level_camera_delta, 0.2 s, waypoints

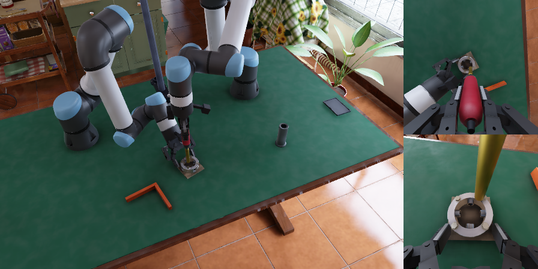R -109 1042 900, 40 75 -52, -80 1 -60, 75. L -93 837 854, 0 100 0, 13 0 -99, 30. Camera 1825, -3 71 71, 100 4 0

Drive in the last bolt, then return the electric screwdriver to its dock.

R499512500501500502496 L498508490500500500485
